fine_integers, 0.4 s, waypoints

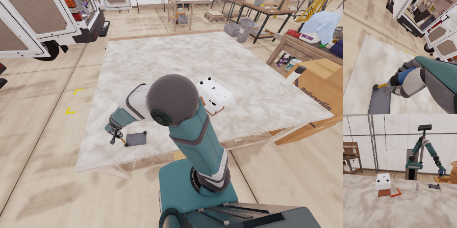R 370 422 178, 2 -9 -100, 53 84 -6, 28, tips 15 25 125, 24 69 125, 7 67 126. Base. Camera 13 161 800, 59 -10 -80, -17 -99 0
37002,42212,17759,8539,29749,-1244,2765,1530,2504,12456,2398,6852,12540,662,6687,12559,0,0,0

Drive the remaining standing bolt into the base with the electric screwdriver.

45483,30536,23866,12691,28368,-1287,1184,1888,5428,11431,2148,5205,12049,619,5393,12048,-1,3,-1
